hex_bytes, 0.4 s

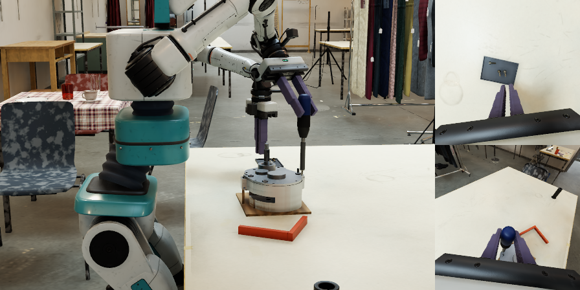R 229 262 1634, 38 71 -60, -84 -1 -54, 34. L 141 460 2053, 0 100 0, 45 0 -89, 10. Base. Camera 519, 0 21 98, 100 1 0

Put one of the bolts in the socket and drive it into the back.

7F681B7F6800800800CF8800800800800800800EC1800800800
